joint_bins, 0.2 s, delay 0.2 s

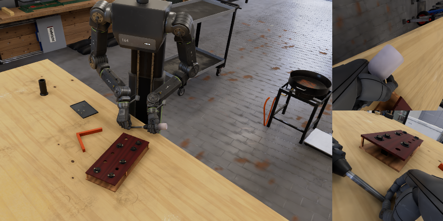R joints -12 14 -47 102 -21 -46 66, 310 29 757, 0 37 -93, 100 0 0, 0, tips 15 33 90, 16 44 91, 6 38 54, -8 36 49, -18 34 44. L joints -27 12 -30 101 -73 -47 -117, 362 171 812, 99 2 11, -9 -41 91, 0, tips 29 -53 86, 17 -30 59, 5 -29 59, -7 -26 56, -18 -25 53. Torso joints 818. Base. Camera 1541 431 1787, -81 -14 -57, -22 97 8

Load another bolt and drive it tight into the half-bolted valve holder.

128 128 128 128 128 128 128 0 128 128 128 128 128 128 128 128 128 128 128 128 128 128 128 127 130 129 130 130 129 127 0 128 128 128 128 128 128 128 128 128 128 128 128 128 128 128 128 128 128 128
